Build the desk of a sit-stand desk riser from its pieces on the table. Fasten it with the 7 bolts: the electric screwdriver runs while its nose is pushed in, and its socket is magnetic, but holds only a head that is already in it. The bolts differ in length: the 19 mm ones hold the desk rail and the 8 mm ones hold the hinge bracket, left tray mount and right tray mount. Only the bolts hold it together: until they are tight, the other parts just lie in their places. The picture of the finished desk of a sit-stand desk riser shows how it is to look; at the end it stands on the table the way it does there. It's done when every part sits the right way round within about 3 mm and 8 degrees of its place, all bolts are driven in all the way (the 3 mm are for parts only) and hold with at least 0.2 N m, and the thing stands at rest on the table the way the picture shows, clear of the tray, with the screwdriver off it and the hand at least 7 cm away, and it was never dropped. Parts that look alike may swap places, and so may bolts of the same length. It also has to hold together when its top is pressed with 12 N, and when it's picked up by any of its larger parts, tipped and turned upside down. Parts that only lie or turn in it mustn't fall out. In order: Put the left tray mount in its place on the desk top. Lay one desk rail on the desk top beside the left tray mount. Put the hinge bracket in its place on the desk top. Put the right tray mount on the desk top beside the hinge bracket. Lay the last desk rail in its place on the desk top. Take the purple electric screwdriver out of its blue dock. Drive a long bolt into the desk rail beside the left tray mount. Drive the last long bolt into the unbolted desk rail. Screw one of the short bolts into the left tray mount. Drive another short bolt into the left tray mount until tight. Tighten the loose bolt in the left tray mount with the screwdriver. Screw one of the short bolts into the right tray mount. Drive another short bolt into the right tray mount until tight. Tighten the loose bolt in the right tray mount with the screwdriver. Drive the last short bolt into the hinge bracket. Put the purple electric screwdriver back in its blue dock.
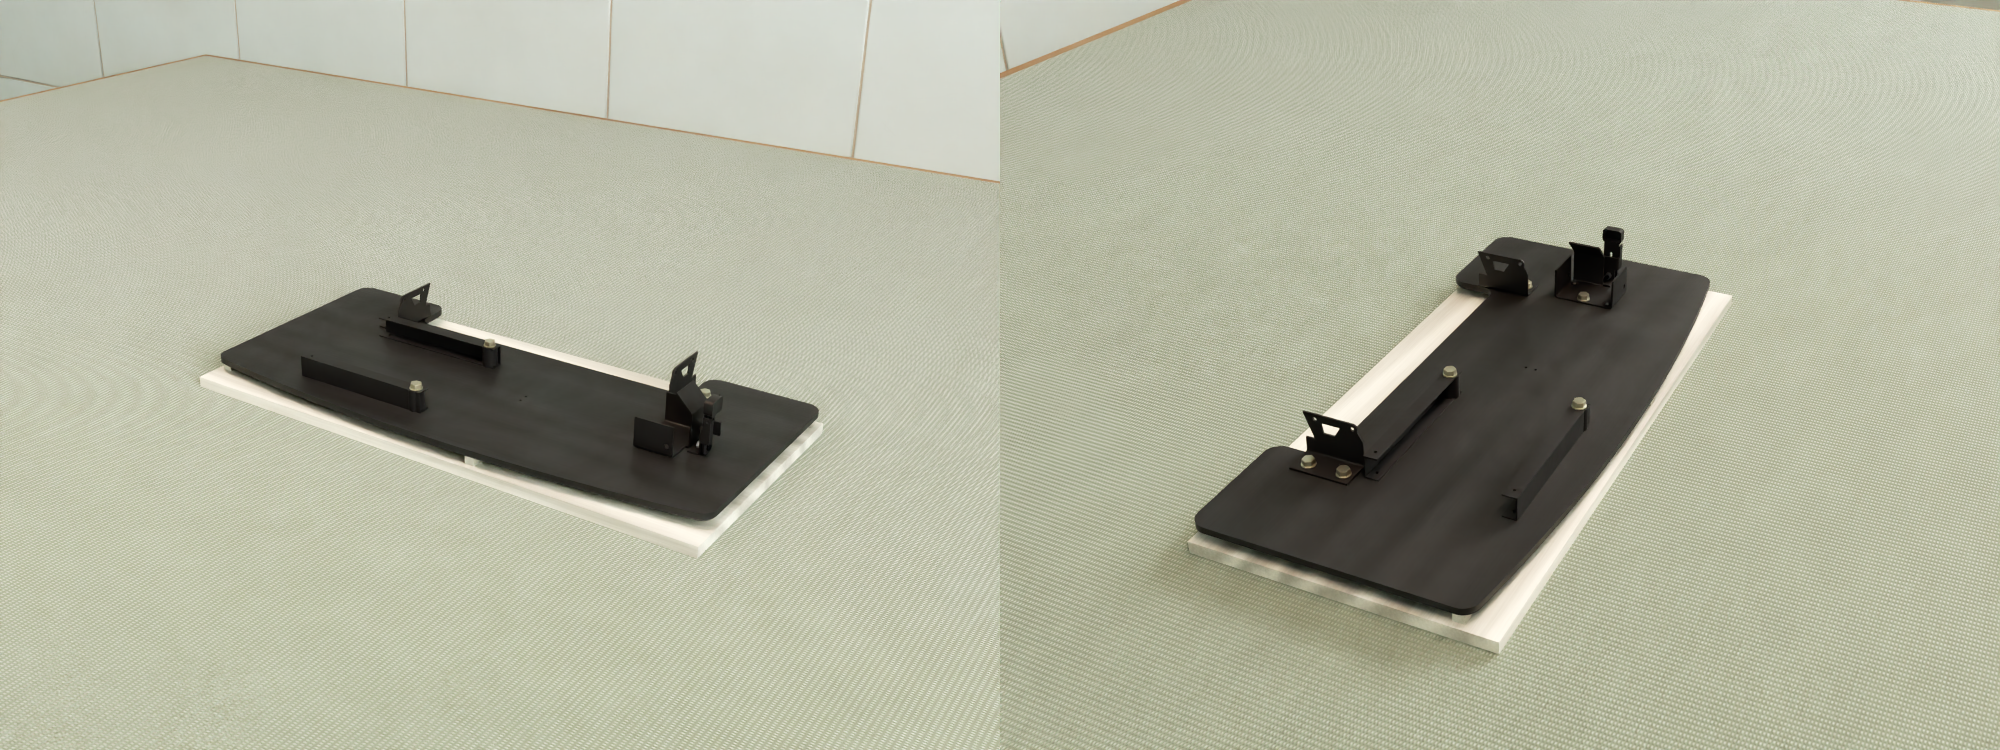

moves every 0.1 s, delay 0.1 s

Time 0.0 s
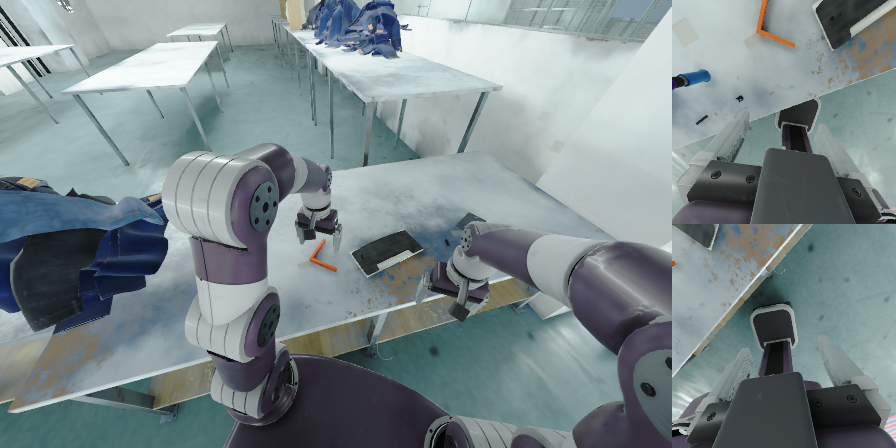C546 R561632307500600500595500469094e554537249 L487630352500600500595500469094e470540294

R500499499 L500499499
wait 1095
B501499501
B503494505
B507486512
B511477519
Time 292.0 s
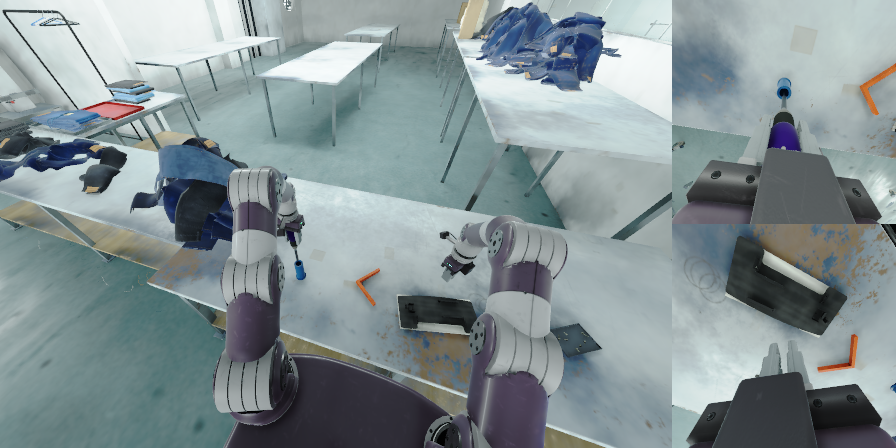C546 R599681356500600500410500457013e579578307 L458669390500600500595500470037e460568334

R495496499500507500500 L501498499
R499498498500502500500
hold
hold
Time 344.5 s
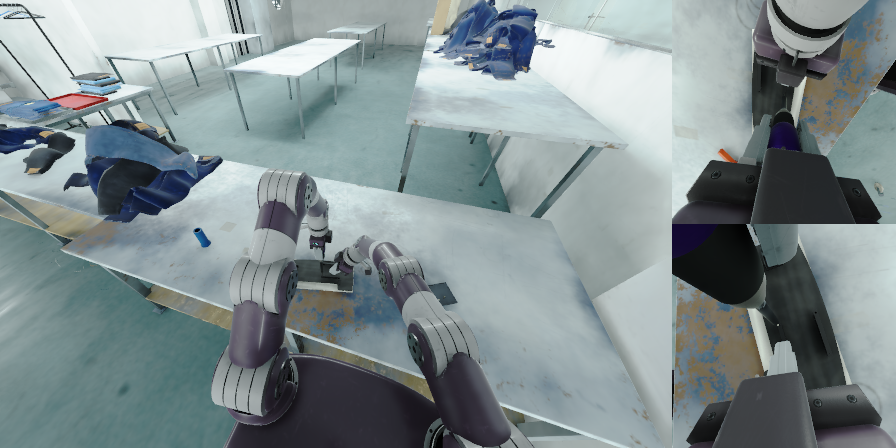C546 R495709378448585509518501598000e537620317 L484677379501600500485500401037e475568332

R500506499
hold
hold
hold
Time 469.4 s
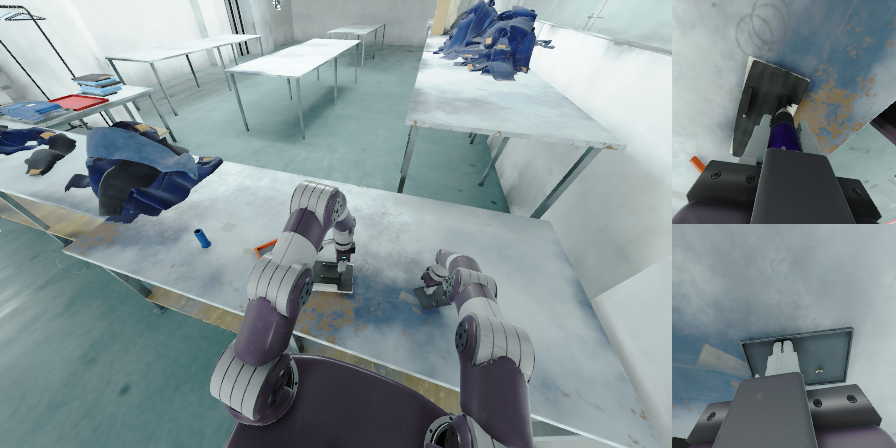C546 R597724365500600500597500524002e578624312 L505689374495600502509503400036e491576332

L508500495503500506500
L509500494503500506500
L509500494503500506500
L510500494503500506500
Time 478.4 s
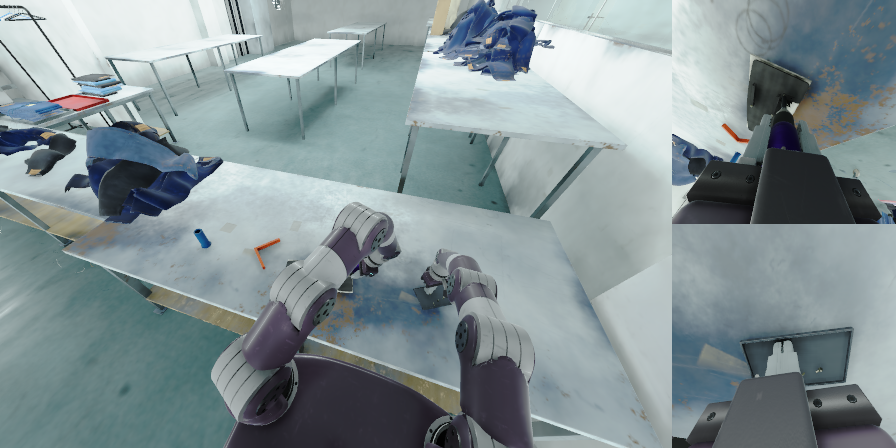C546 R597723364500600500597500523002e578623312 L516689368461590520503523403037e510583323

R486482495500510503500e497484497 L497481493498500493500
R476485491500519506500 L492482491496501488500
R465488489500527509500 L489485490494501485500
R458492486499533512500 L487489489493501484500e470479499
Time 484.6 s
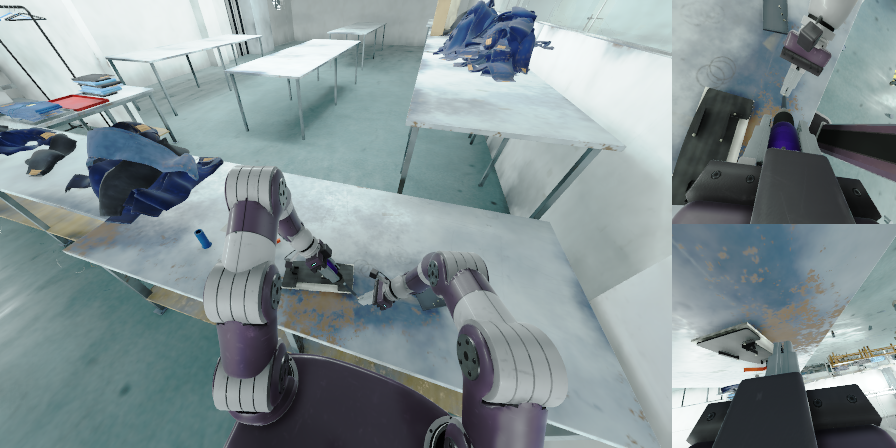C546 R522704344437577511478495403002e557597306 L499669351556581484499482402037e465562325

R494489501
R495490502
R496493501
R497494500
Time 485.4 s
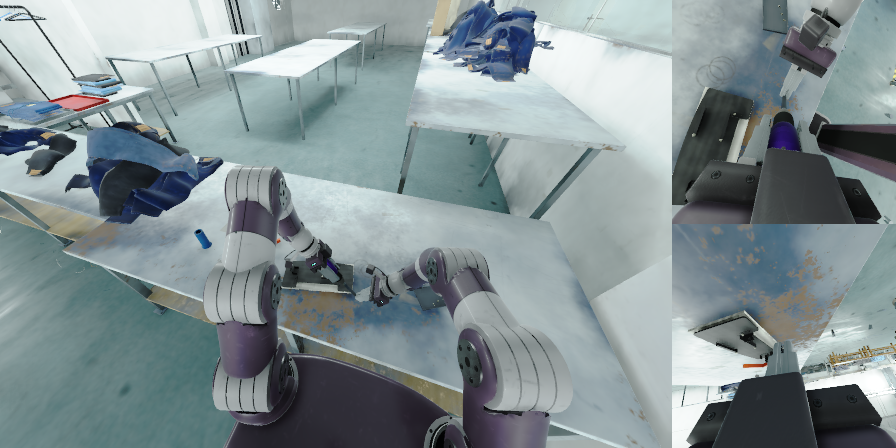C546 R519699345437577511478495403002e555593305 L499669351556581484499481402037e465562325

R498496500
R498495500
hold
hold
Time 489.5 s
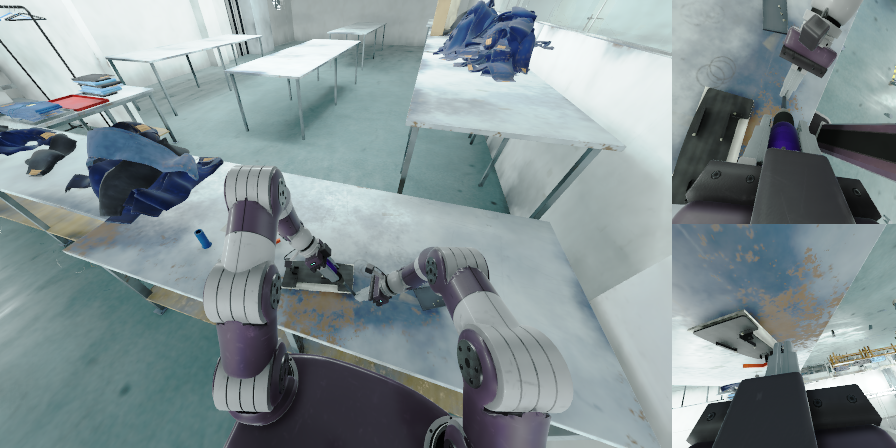C546 R519698345437577511478495403002e555593305 L499668351556581484499481402037e465562325

hold
hold
hold
hold
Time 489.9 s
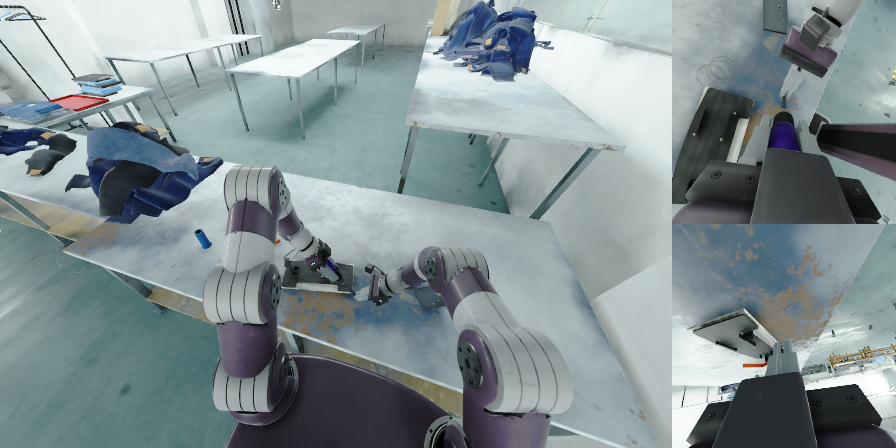C546 R518698345437577511478495403002e555592305 L499669351556581484499481402037e465562325

R500497499
hold
R501499499
R502501499
hold
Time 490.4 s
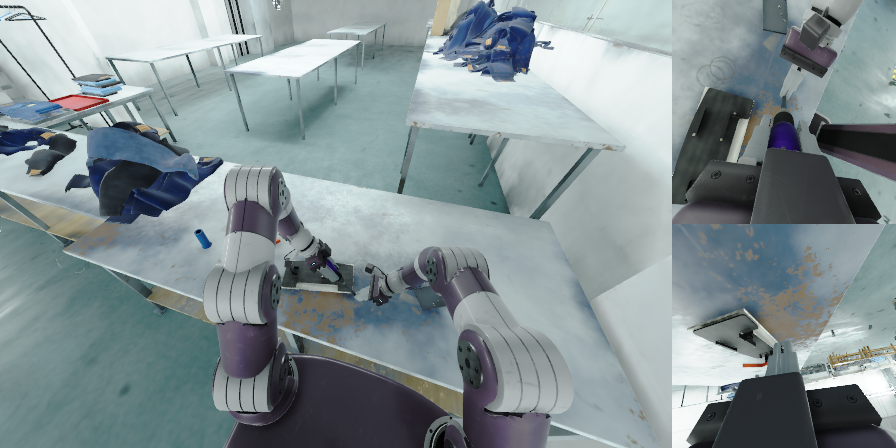C546 R519698345437577511478495403002e555593305 L499669351556581484499481402037e465562325

hold
hold
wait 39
R500500499500500500514
R500500499500500500507
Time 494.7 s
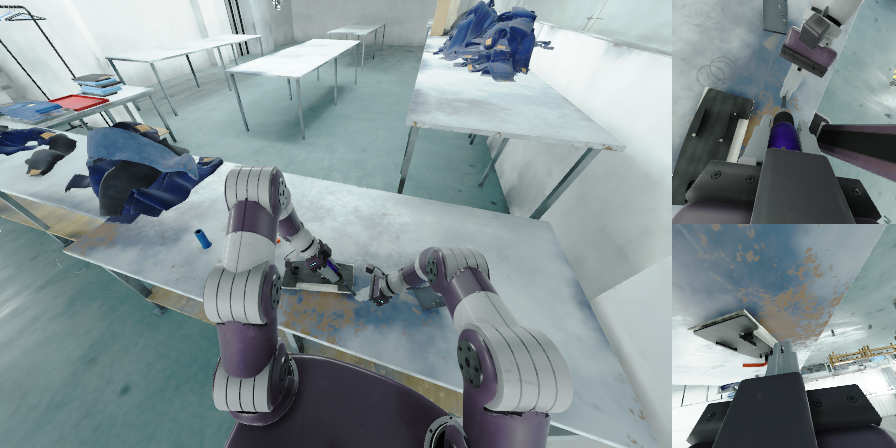C546 R519698345437577511478495403013e555593305 L499669351556581484499482402037e465562325

R501499498
R507499497 L499496501501500501500
R516500497499501499500 L497493503501500503500
R529503499496505496500 L498496507502500507500
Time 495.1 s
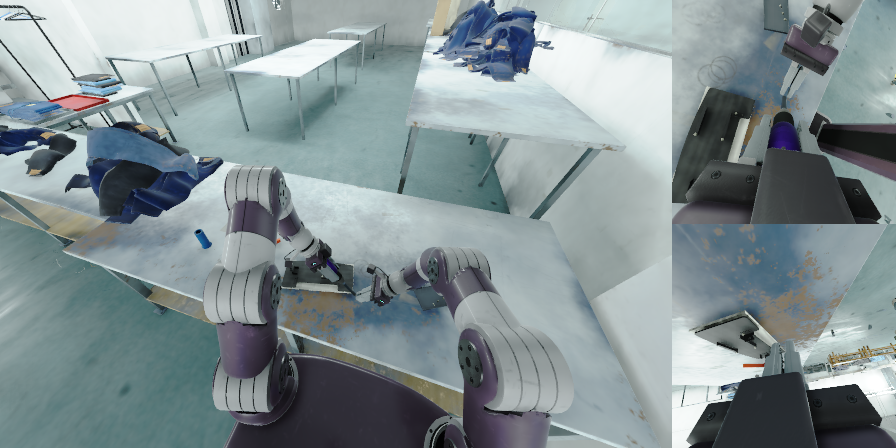C546 R522698344437577511477495403008e557593305 L499668352555582485500482402037e465561324

R541508502492510492500 L502502511503500511500
R548512503489513490505 L506507514504500514500
R552514504488515488500 L507508517504500515500
R554514504488516487500 L507509518505500516500
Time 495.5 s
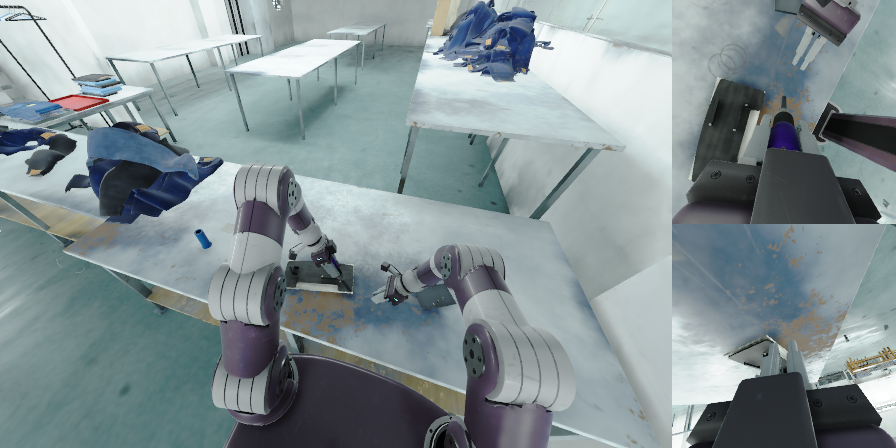C546 R541703346449586509460485410013e565593307 L500671358538592489502487401037e471561325

R554514504489517486500 L507509517505500516500
R554513504490517486500 L507508516505500516500
R554513505491517486500 L507507516505500515500
R555513505492518485503 L507508516505500515500
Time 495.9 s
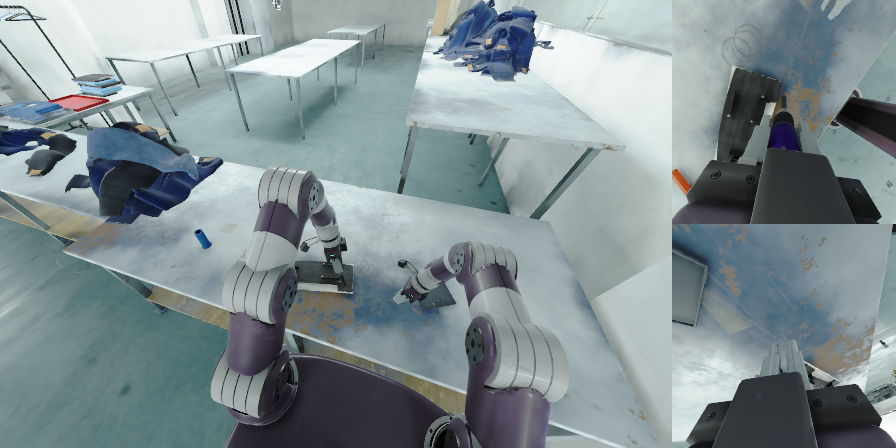C546 R563709348468595505436482425013e572595310 L503675365515599496505495400037e481564326

R555513506493518485500 L506510514504500514500
R554512506494519485496 L504512510503500509500
R553512505495519485497 L502513504502500504500
R548512503496516486500 L499508500
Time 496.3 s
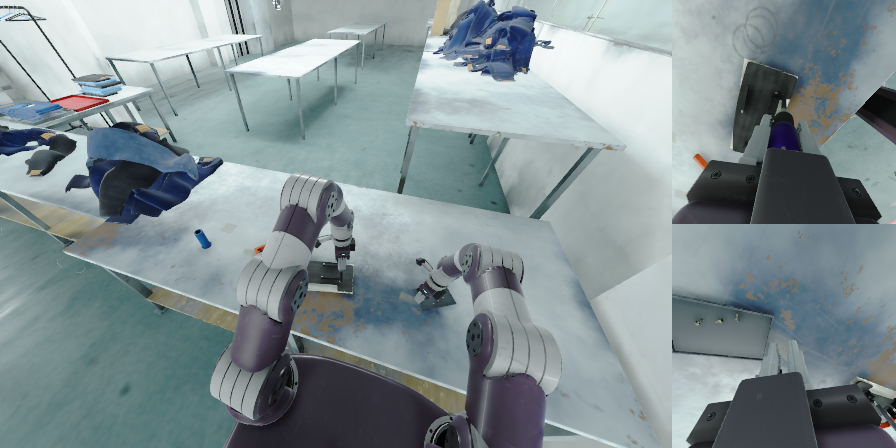C546 R586715351488599502416491446013e579601311 L504681370501600500505500400037e487570329

R540512503498513488500 L499502499
R525513502499509492500
R512515501
R504511500500502498500
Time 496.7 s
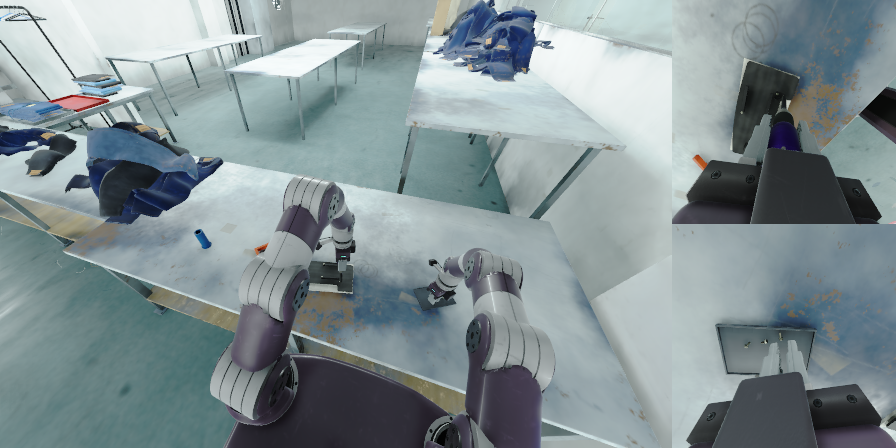C546 R598721352499600500409499458013e582609312 L504682370500600500505500400037e487570329

hold
R499500499
hold
hold
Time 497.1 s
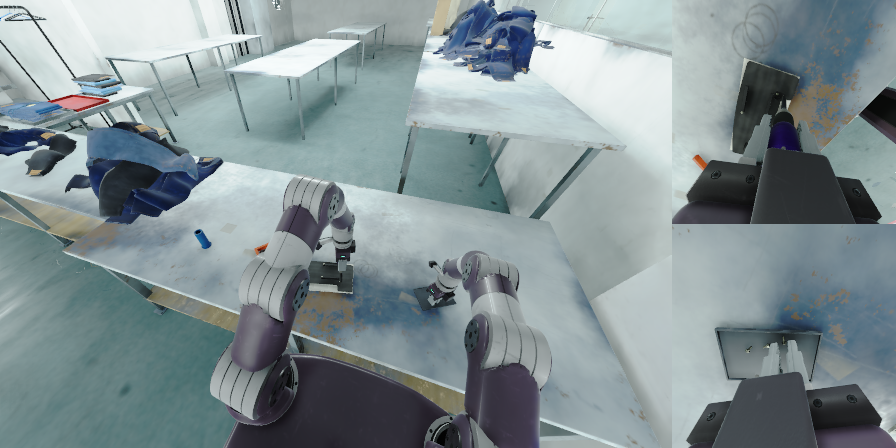C546 R598722352500600500409500459013e582610312 L504682370500600500505500400037e487570329

hold
hold
hold
hold
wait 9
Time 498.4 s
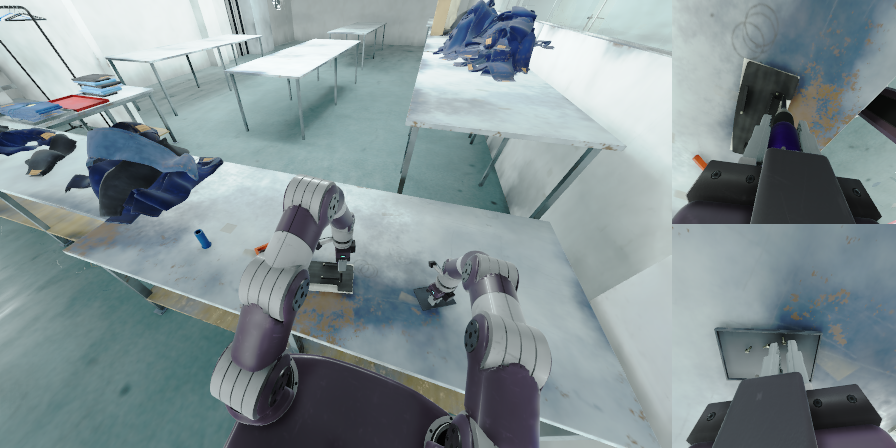C546 R598722352500600500409500459013e582610312 L504682370500600500505500400037e487570329

hold
hold
hold
hold
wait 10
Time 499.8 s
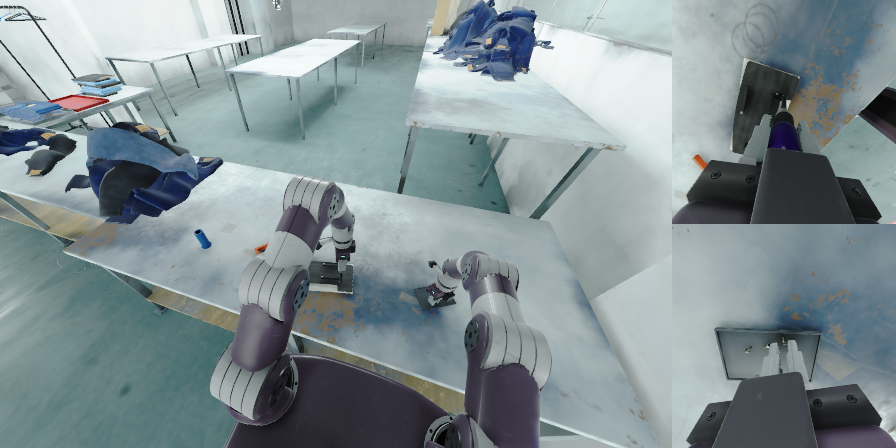C546 R598722352500600500409500459013e582610312 L504682370500600500505500400037e487570329

hold
hold
hold
hold
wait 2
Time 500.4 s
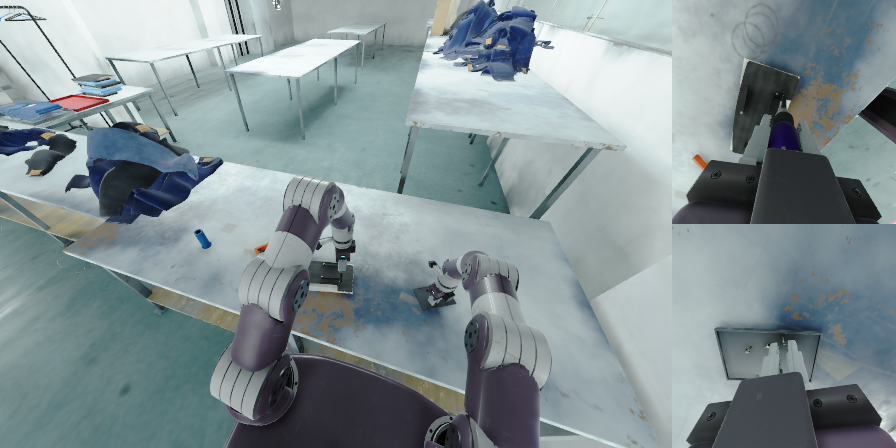C546 R598722352500600500409500459013e582610312 L504682370500600500505500400037e487570329

hold
R499500499 L498500499
R499503499 L496505499
R499505499 L495509499
R499505499 L497510499
R499504499 L499508499
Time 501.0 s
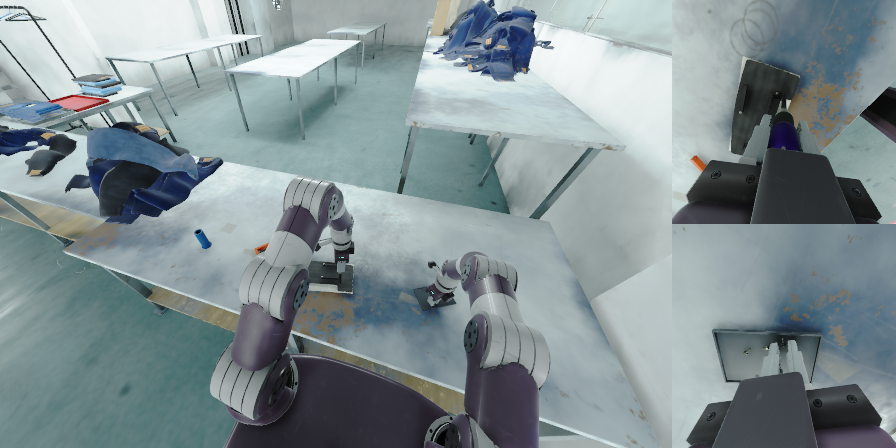C546 R598724352500600500409500459013e582612312 L503685370500600500505500400037e487573331

L500504499
R500499499500500499487 L499502498
L499501498
hold
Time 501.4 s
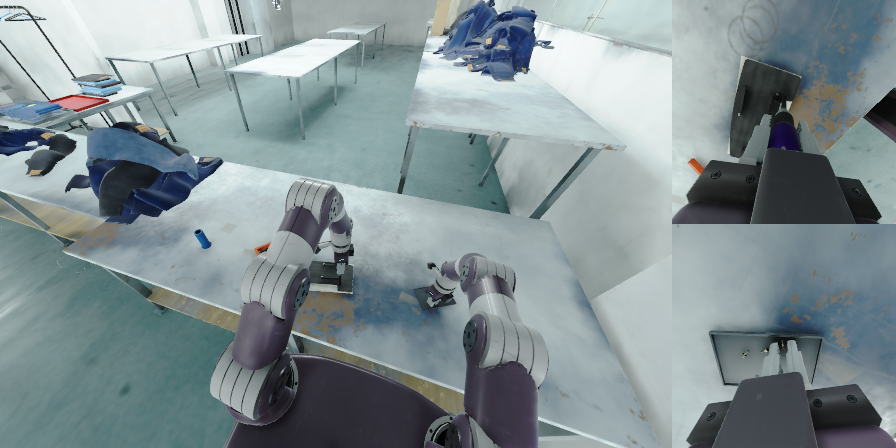C546 R598725352500600500409500459006e581612312 L503688370500600500505500400037e487574331

L500499499
hold
hold
hold
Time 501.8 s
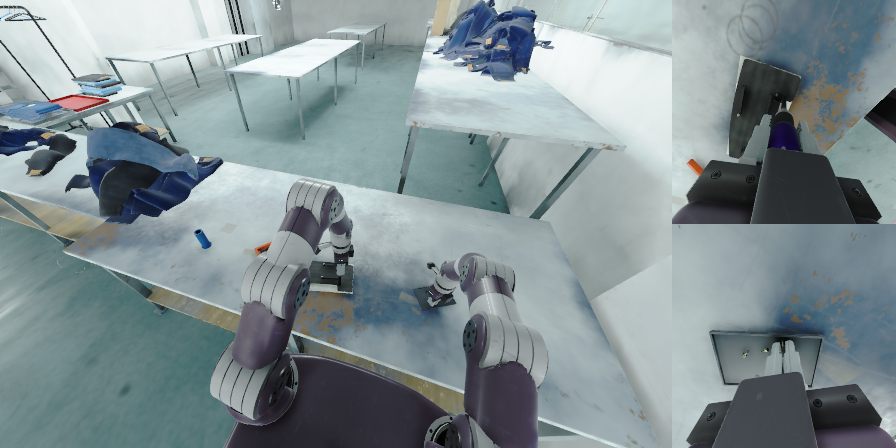C546 R598725352500600500409500459006e581612312 L503688370500600500505500400037e487574331

hold
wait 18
R499499500
R498497502500501500500 L499500499
R497496504 L499501499
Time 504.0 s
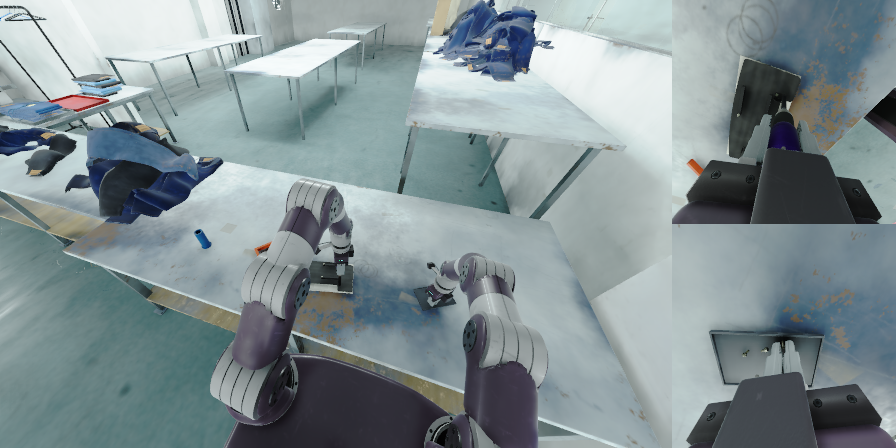C546 R598725353500600500408500460006e581612312 L503688370500600500505500400037e487574332

R494497508501502500500
R493499511501502500500 L499499499
R494500509500502500500
R496502505500501500515
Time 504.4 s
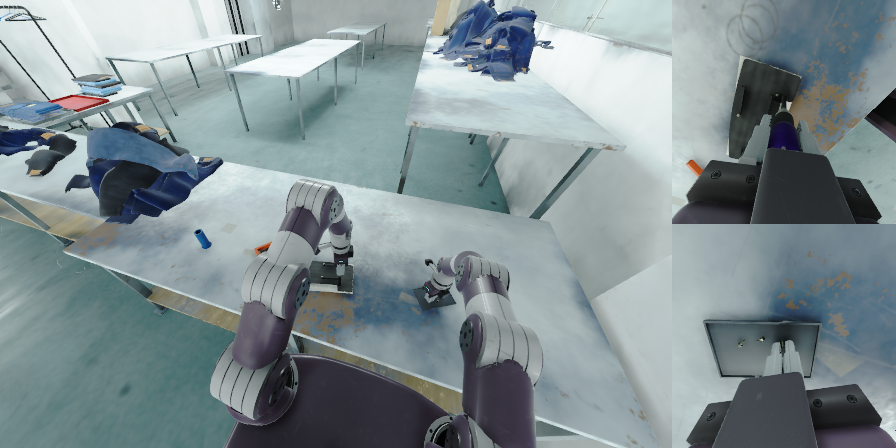C546 R595724357500600500407500462006e579614313 L503689370501600500505500400037e487575332

R498501502501501500505
hold
R500499499500500500500
R500499498
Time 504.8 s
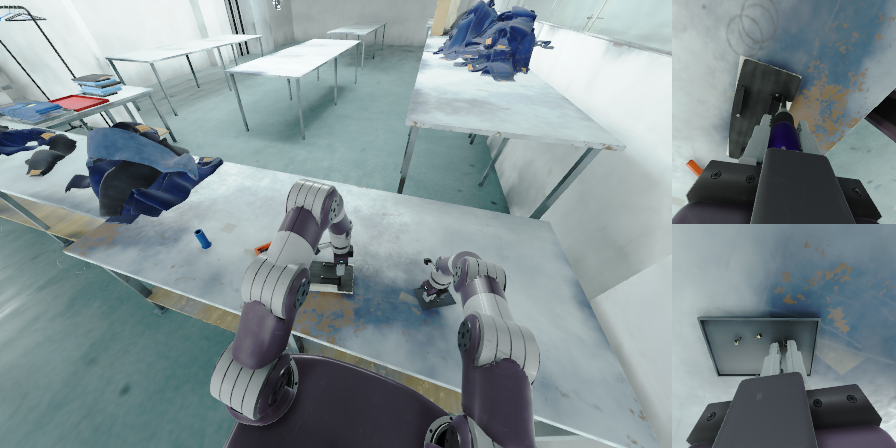C546 R595725357500600500407500463011e579615314 L503689370501600500505500400037e487575332

R502499494
R504498489
R505498486
R505499488
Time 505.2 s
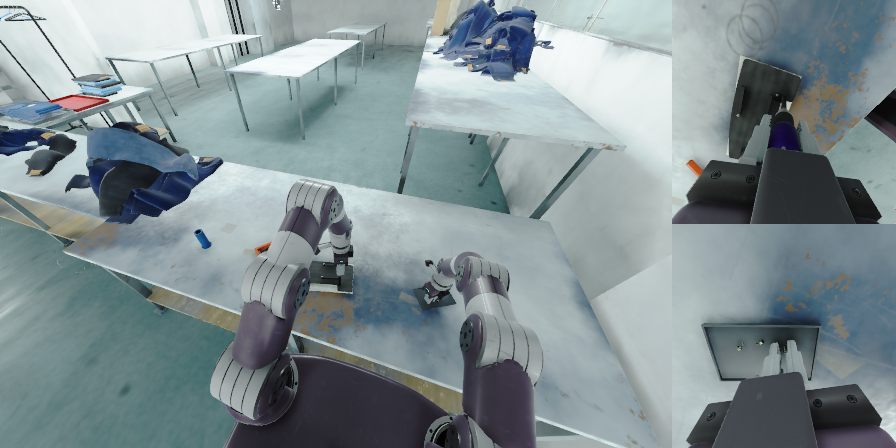C546 R596725354500600500407500463011e580613313 L503689370501600500505500400037e487575332

R503499493
hold
hold
R499499499
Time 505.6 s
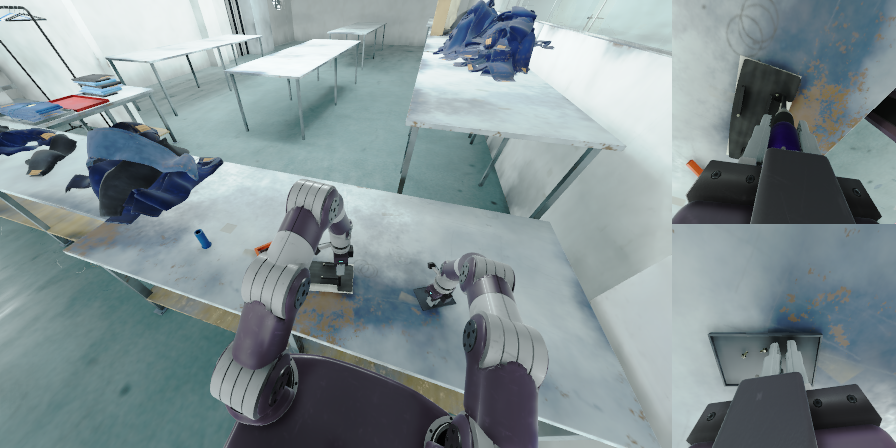C546 R597725352500600500407500463011e581612312 L503689370501600500505500400037e487575332

hold
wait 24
R500499498500499500500 L499500499
R500500496500497500500 L499502499
R499500496500497500500 L499503499
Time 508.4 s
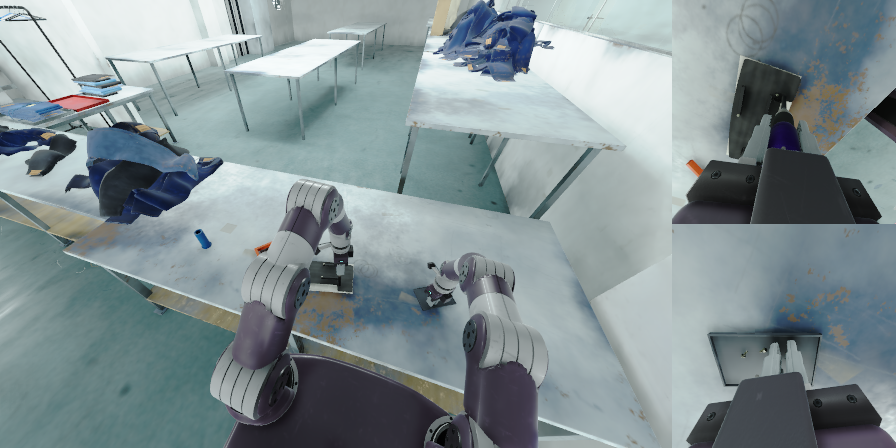C546 R597725352500600500408500462011e581612312 L503689370501600500505500400037e487575332

R499500498500498500500 L499503499
L499503499
hold
hold
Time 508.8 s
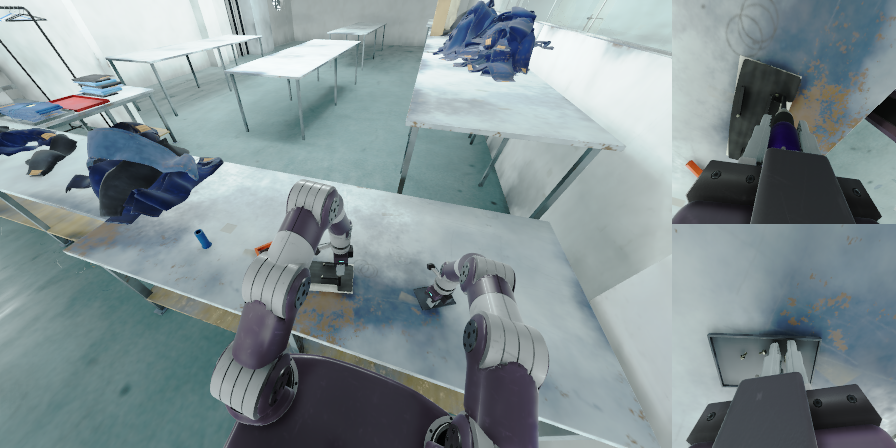C546 R597725352500600500409500459011e581612312 L503689371501600500505500400037e487575333

R500499499500500500489
hold
hold
R499499500
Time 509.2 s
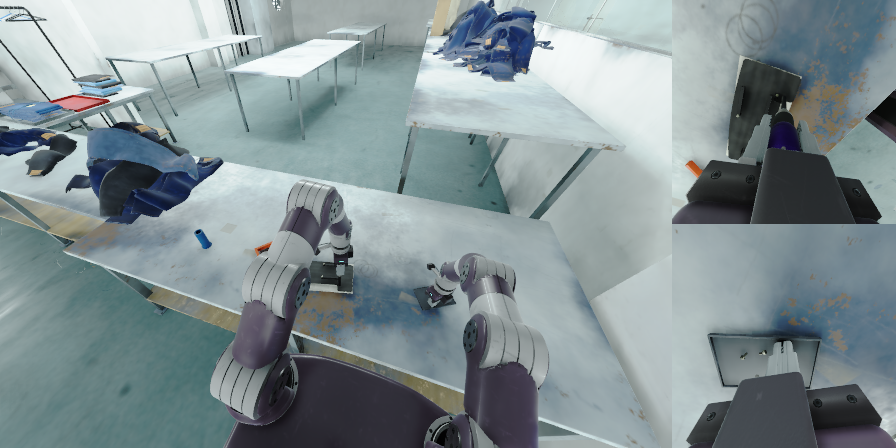C546 R597725351500600500409500459002e581612312 L503690370501600500505500400037e487575333

hold
L500502499
hold
hold
